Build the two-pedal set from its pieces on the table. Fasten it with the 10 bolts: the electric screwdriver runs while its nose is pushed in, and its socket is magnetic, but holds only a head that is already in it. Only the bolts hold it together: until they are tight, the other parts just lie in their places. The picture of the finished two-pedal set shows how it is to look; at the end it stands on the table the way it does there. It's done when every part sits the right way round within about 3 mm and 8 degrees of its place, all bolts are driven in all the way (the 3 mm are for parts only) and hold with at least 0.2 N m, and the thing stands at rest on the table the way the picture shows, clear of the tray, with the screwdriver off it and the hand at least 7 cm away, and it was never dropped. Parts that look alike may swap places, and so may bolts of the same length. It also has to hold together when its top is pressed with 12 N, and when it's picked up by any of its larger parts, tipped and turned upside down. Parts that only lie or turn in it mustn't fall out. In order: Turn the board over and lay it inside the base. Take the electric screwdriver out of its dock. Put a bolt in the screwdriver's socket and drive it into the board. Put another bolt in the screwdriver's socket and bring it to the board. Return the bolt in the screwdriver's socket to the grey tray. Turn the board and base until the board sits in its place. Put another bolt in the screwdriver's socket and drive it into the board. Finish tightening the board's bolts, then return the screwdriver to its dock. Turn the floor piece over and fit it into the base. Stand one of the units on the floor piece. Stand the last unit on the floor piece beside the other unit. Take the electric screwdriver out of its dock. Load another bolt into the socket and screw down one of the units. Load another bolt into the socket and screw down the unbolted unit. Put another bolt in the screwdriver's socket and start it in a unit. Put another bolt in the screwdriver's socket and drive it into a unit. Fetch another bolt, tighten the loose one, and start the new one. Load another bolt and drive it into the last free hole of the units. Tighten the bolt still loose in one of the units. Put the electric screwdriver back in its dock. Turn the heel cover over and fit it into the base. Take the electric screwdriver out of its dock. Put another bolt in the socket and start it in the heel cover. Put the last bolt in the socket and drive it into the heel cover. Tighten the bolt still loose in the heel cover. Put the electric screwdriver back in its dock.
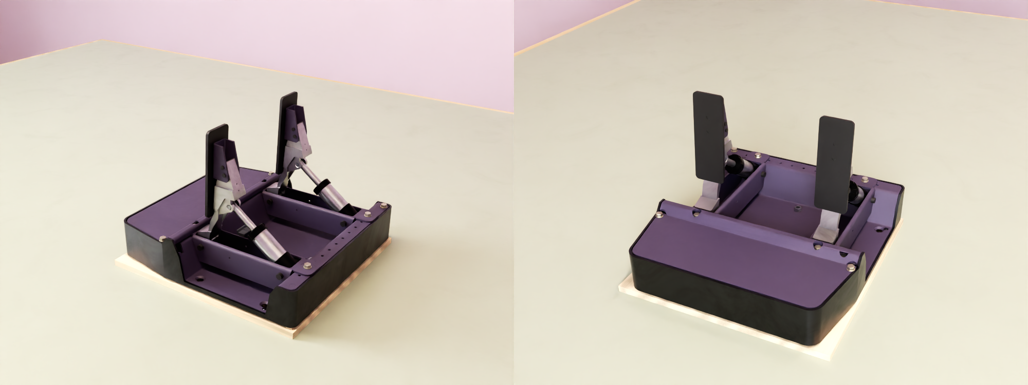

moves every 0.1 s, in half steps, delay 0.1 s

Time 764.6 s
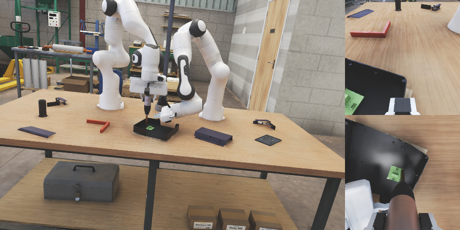C517 R472591585500600500400500500037e414472663 L480619612406534500500500600000e522494665

L502502499
R501504502 L500502500
R500506500 L500504500
R500508500
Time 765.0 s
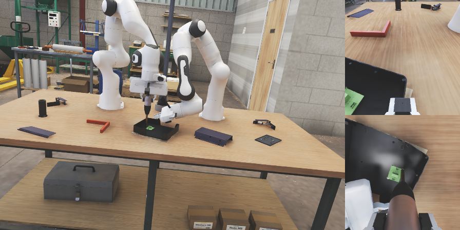C517 R472591585500600499400500500037e414472663 L480620612406534500500500600000e521495665

R500508500 L499504498
R500508500
L500504500
R500508500
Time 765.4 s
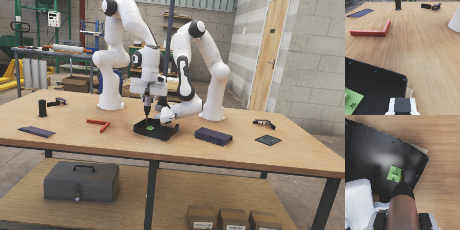C517 R472591585500600499400500500037e414473662 L480620611406534500500500600000e521495665

hold
hold
R500506500 L501504502
hold
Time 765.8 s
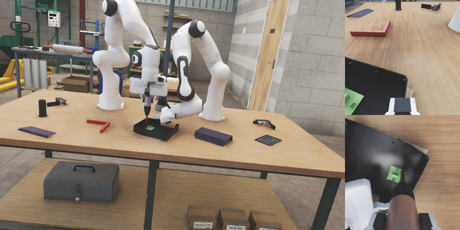C517 R472592585500600499400500500037e414473662 L480620611406534500500500600000e521495665

L501506502
hold
hold
hold
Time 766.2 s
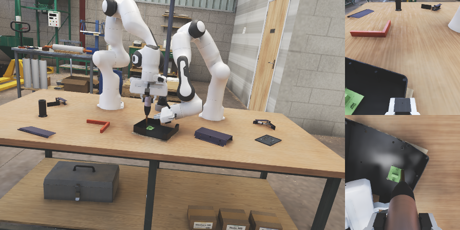C517 R472592585500600499400500500037e414473662 L480620611406534500500500600000e521495664

hold
hold
hold
hold
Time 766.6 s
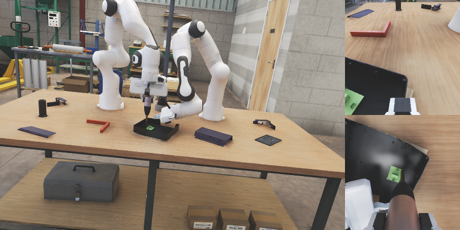C517 R472592585500600499400500500037e414473662 L480620611406534500500500600000e521495664

hold
hold
hold
hold
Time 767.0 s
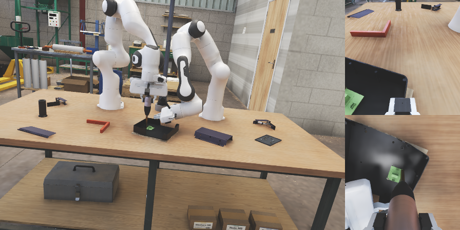C517 R472592585500600499400500500037e414473662 L480620611406534500500500600000e521495664

hold
hold
hold
hold
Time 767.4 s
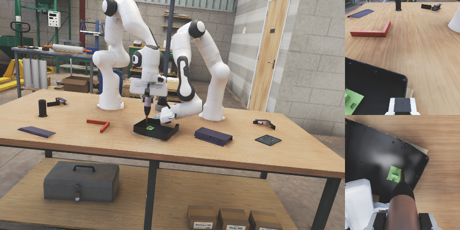C517 R472592585500600499400500500037e414473662 L480620611406534500500500600000e521495664

hold
hold
R500506500
hold
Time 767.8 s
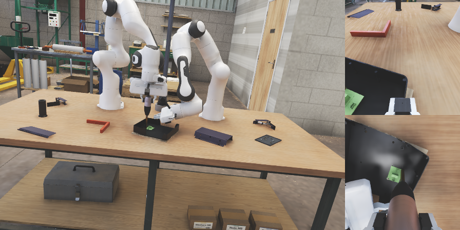C517 R472592585500600499400500500037e414473662 L480620611406534500500500600000e521495664

R500508500
hold
R501508502
hold
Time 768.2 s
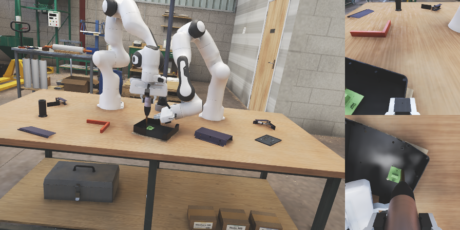C517 R472592585500600499400500500037e414473662 L480620611406534500500500600000e521495664

hold
hold
hold
hold
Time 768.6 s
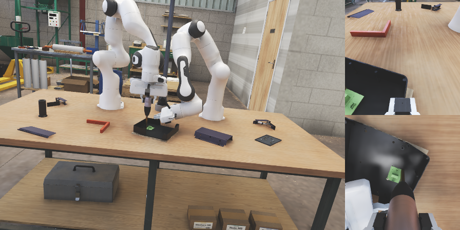C517 R472592585500600499400500499037e414473662 L480620611406534500500500600000e521495664

hold
hold
hold
hold
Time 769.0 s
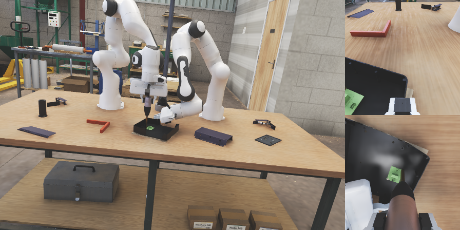C517 R472592585500600499400500500037e414473662 L480620611406534500500500600000e521495664

hold
hold
hold
hold
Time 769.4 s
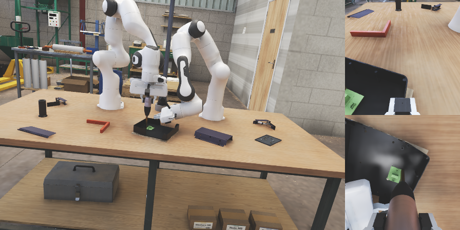C517 R472592585500600499400500500037e414473662 L480620611406534500500500600000e521495664

hold
R498508501
hold
R499506498
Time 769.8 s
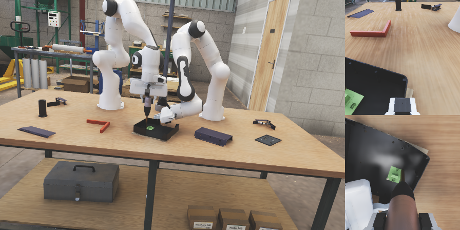C517 R472592585500600499400500500037e414473662 L480620611406534500500500600000e521495664

R499502498
R500500500
R500498500
R500498500
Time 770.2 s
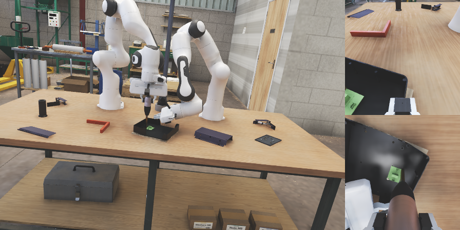C517 R472592585500600499400500500037e414473662 L480620611406534500500500600000e521495664

hold
R500500500
R500498500
hold
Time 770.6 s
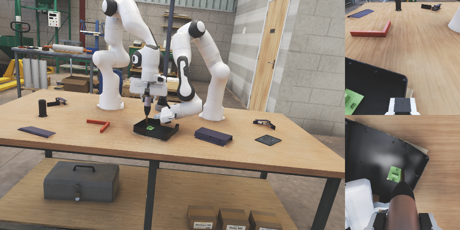C517 R472592585500600499400500500037e414473662 L480620611406534500500500600000e521495664

hold
hold
hold
hold
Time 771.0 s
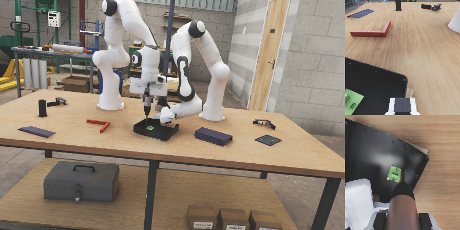C517 R472592585500600499400500500037e414473662 L480620611406534500500500600000e521495664

hold
hold
hold
hold
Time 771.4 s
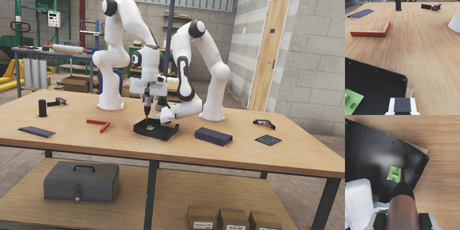C517 R472592585500600499400500500037e414473662 L480620611406534500500500600000e521495664

hold
hold
hold
hold
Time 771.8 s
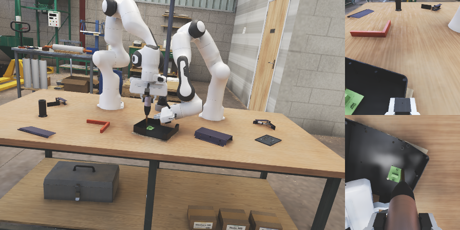C517 R472592585500600499400500500037e414473662 L480620611406534500500500600000e521495664

hold
hold
hold
hold
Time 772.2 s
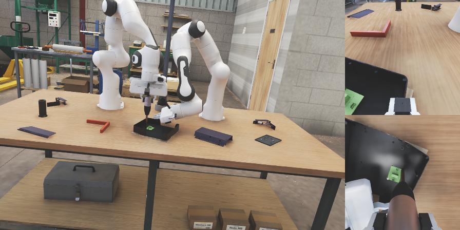C517 R472592585500600499400500500037e414473662 L480620611406534500500500600000e521495664

hold
hold
hold
hold
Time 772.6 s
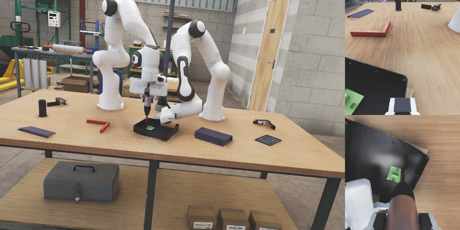C517 R472592585500600499400500500037e414473662 L480620611406534500500500600000e521495664

hold
hold
hold
hold
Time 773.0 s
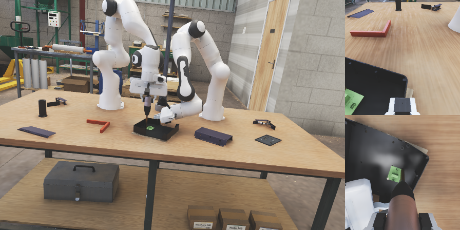C517 R472592585500600499400500500037e414473662 L480620611406534500500500600000e521495664

hold
hold
hold
hold
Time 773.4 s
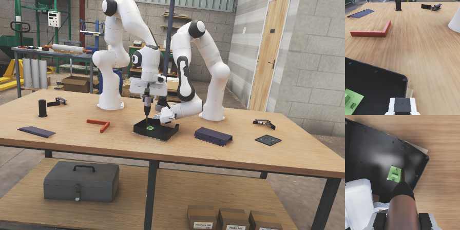C517 R472592585500600499400500500037e414473662 L480620611406534500500500600000e521495664

hold
hold
hold
hold
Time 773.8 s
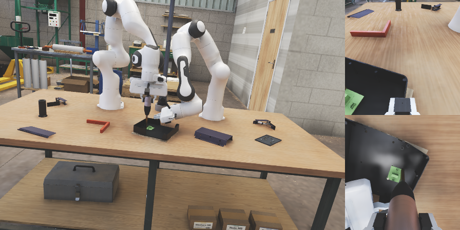C517 R472592585500600499400500500037e414473662 L480620611406534500500500600000e521495664

hold
hold
hold
hold
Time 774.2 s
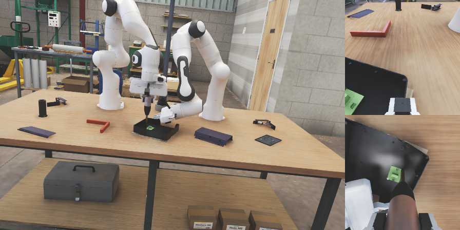C517 R472592585500600499400500500037e414473662 L480620611406534500500500600000e521495664

hold
hold
R502494499
R502490499
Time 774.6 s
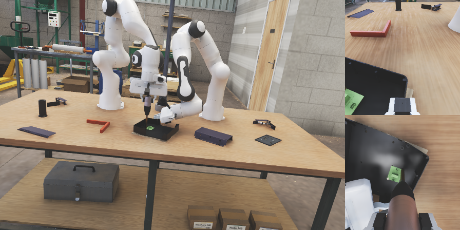C517 R472592585500600499400500500037e414473662 L480620611406534500500500600000e521495664

R500480500
R501470502
R506464504
R513458508
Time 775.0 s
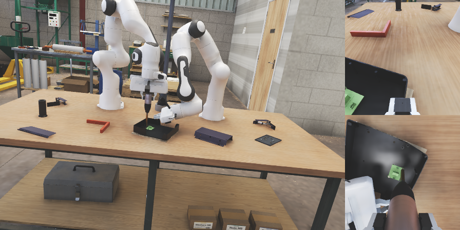C517 R472587585500600499400500500037e412472664 L480620611406534500500500600000e521495664

R524462513
R534478520
R535492522
R522498514 L503506501
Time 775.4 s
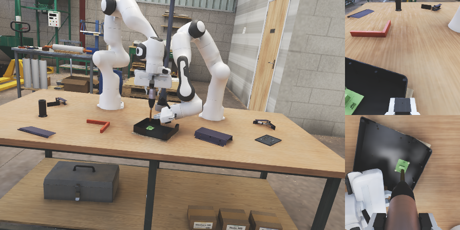C517 R478581588500600499400500500037e411471667 L480620611406534500500500600000e521495664

R506500504
R500500500500500500500
hold
hold
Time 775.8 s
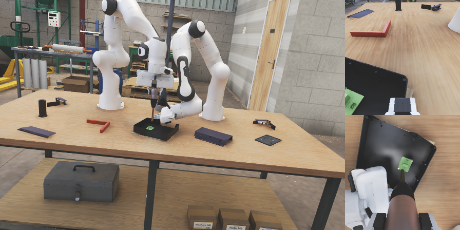C517 R479581589500600499400500500037e411471667 L480620611406534500500500600000e521495664

hold
hold
hold
hold
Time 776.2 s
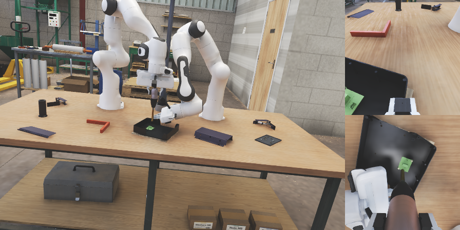C517 R479581589500600499400500500037e412471667 L480620611406534500500500600000e521495664

hold
hold
hold
hold
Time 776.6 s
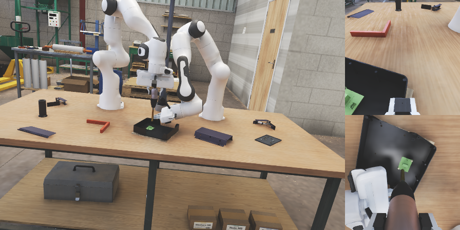C517 R479581589500600499400500500037e412471667 L480620611406534500500500600000e521495664

hold
hold
hold
hold
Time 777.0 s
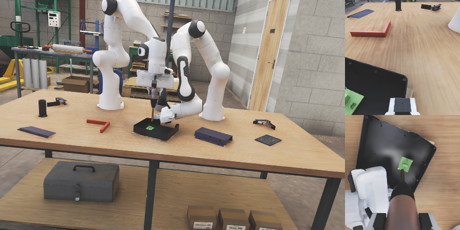C517 R479581589500600499400500500037e412471667 L480620611406534500500500600000e521495664

hold
hold
hold
hold
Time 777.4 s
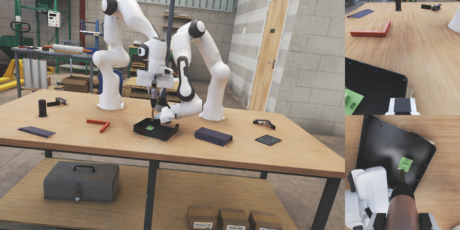C517 R479581589500600499400500500037e412471667 L480620611406534500500500600000e521495664

hold
hold
hold
hold
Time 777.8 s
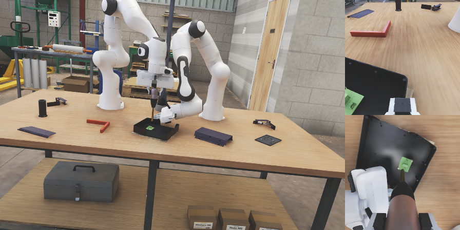C517 R479581589500600499400500500037e412471667 L480620611406534500500500600000e521495664

hold
hold
hold
hold
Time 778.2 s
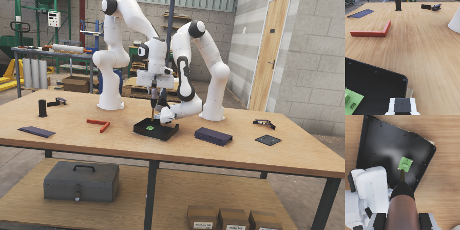C517 R479581589500600499400500500037e412471667 L480620611406534500500500600000e521495664

hold
hold
hold
hold
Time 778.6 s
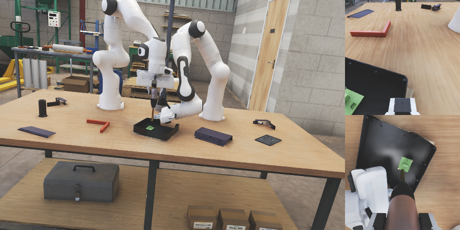C517 R479581589500600499400500500037e412471667 L480620611406534500500500600000e521495664

hold
hold
hold
hold
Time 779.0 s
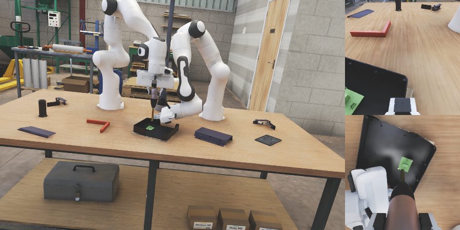C517 R479581589500600499400500500037e412471667 L480620611406534500500500600000e521495664

hold
hold
hold
hold
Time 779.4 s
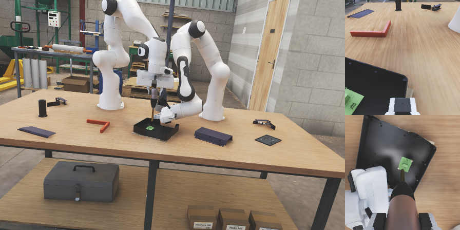C517 R479581589500600499400500500037e412471667 L480620611406534500500500600000e521495664

hold
hold
hold
hold
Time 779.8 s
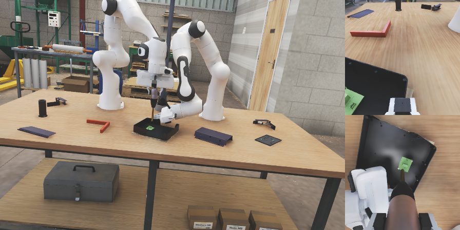C517 R479581589500600499400500500037e412471667 L480620611406534500500500600000e521495664

hold
hold
hold
hold
